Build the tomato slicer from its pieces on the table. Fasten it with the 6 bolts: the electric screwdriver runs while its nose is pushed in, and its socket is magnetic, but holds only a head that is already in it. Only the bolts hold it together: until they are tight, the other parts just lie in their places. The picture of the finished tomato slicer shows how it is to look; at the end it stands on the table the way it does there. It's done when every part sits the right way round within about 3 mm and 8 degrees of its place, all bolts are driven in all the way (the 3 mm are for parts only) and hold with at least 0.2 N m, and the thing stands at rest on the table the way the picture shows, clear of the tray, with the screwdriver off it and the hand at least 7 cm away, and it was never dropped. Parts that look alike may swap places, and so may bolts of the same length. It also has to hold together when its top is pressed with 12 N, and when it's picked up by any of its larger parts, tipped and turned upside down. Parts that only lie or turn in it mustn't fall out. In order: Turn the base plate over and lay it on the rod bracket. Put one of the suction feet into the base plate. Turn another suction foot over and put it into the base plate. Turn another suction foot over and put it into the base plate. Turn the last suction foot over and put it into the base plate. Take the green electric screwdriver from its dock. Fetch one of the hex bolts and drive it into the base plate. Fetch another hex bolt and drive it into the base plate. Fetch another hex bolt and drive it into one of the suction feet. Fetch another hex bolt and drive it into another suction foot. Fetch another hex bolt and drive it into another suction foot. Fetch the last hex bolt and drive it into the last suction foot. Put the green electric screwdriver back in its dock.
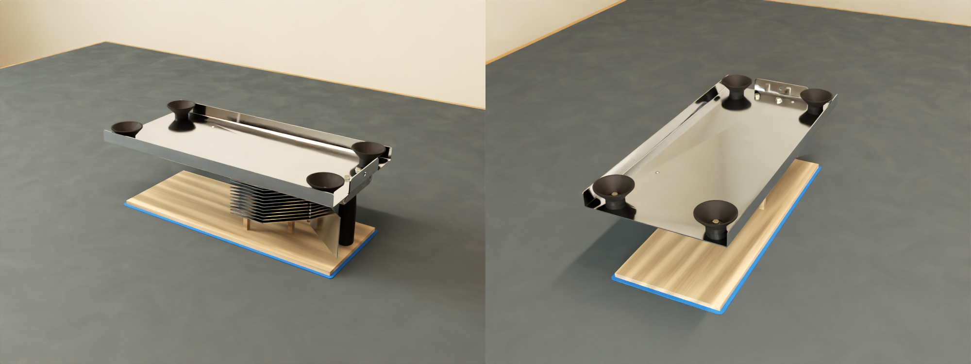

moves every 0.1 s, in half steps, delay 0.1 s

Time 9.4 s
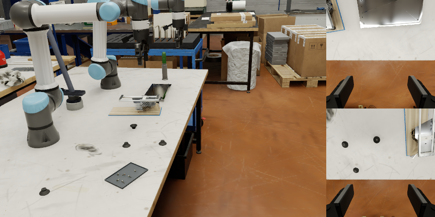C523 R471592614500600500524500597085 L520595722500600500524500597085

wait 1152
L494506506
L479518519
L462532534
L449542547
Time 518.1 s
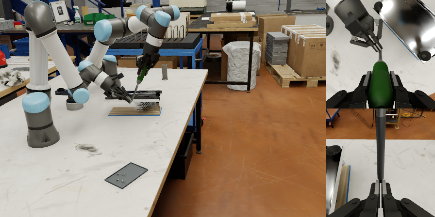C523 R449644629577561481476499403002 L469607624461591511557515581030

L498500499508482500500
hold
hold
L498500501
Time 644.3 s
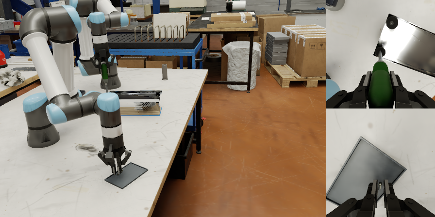C523 R447670506500600500400500504010 L415613659501600500596499527030

L501502502
L499502502
L499502502
L498502501
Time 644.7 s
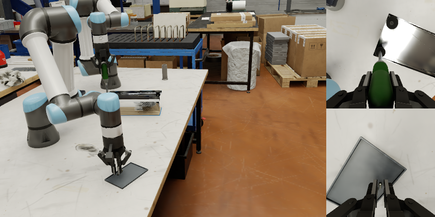C523 R447670506500600500400500504010 L415613659501600499596499527030

hold
L498502499
L499502496
L501502496
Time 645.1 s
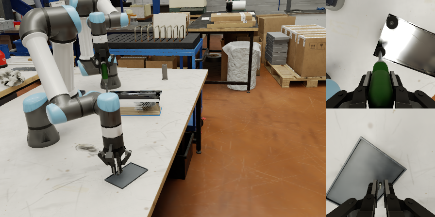C523 R447670506500600500400500504010 L415613659502600500596498527030

L503502497
L506502498
hold
hold
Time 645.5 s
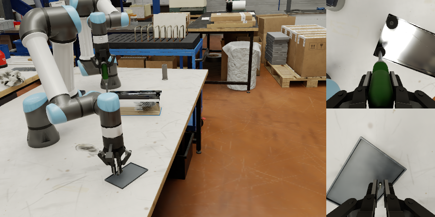C523 R447670506500600500400500504010 L415613659500600500596500527030

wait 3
L501500498
hold
L501498498
hold
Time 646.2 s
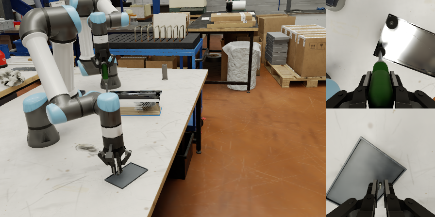C523 R447670506500600500400500504010 L415613658500600501596499527030

hold
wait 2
L500500500
L499500504
L498502507
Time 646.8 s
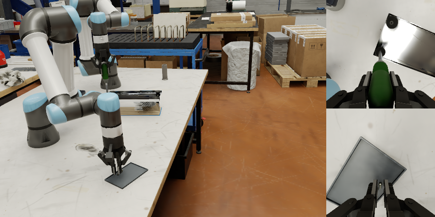C523 R447670506500600500400500504010 L415613658501600500596499527030

L497502505
L497502503
L496502501
L496502499
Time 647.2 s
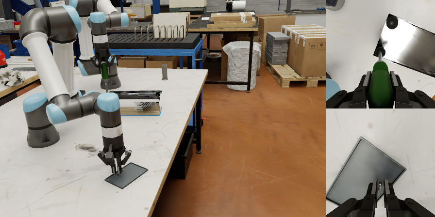C523 R447670506500600500400500504010 L415613659502600499596499527030

L497502497
L499502496
L499500496
L499500496
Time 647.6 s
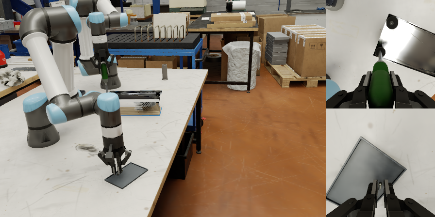C523 R447670506500600500400500504010 L415613659502600500596498527030

L501500498
L503500497
L503502497
L503502497
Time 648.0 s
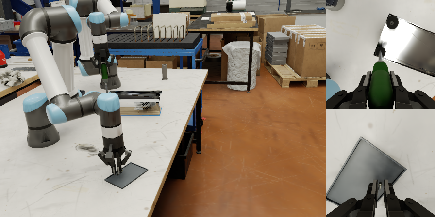C523 R447670506500600500400500504010 L415613658501600500596499527030

L504502499
L502502501
hold
L501500502
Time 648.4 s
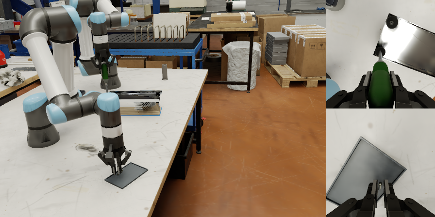C523 R447670506500600500400500504010 L415613658501600500596499527030

L501502504
hold
L501502504
hold
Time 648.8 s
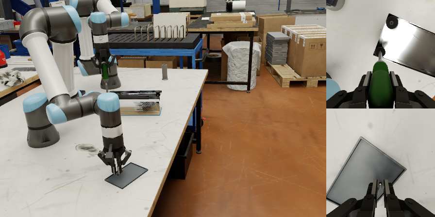C523 R447670506500600500400500504010 L415613659501600499596500527030

hold
L501502502
hold
hold
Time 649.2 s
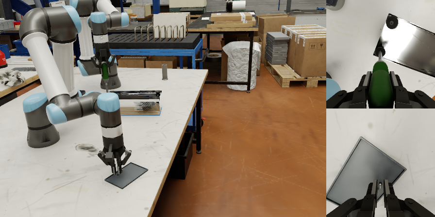C523 R447670506500600500400500504010 L415613659501600498596500527030

L500500500
L496500499
L493500498
L495502497
L499502496
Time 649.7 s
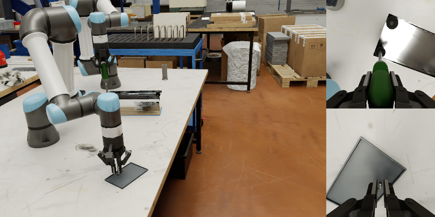C523 R447670506500600500400500504010 L415613659502600499596498527030

hold
L501502498
L502500499
L504500499
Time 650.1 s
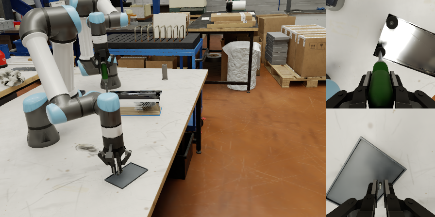C523 R447670506500600500400500504010 L415613659502600500596498527030

L504500501
hold
L502500501
L501500502
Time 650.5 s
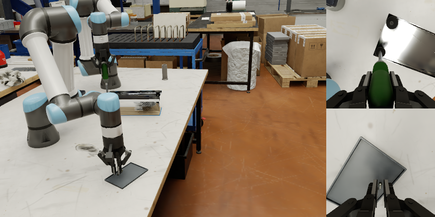C523 R447670506500600500400500504010 L415613659500600500596500527030

hold
L499500502
L497500503
hold
